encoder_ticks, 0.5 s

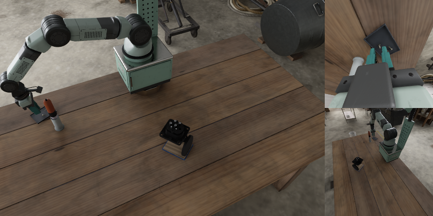R joints 88 69 -6 66 7 57 -2, -6 -597 60, 1 19 -98, -100 6 0, 19. Camera 1028 -410 1113, -57 29 -77, 44 90 2
3046,2828,1982,2800,2127,2692,2031,19

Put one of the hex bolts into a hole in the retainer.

3061,2951,1984,2558,2127,2972,2052,23
